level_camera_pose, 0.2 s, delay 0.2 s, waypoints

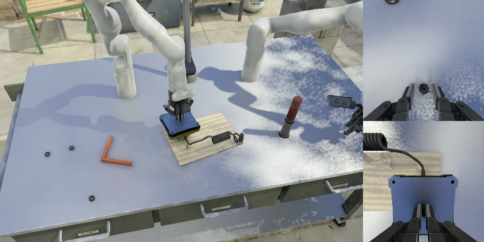R -8 934 875, 5 99 -12, -92 0 -40, 7. L 752 1015 889, -32 94 11, 32 0 95, 36. Camera 1064, 0 74 67, 100 0 0
R498733469505599488408500460007 L688754472468594511532500595036

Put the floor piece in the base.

R498735469502600493408499460000
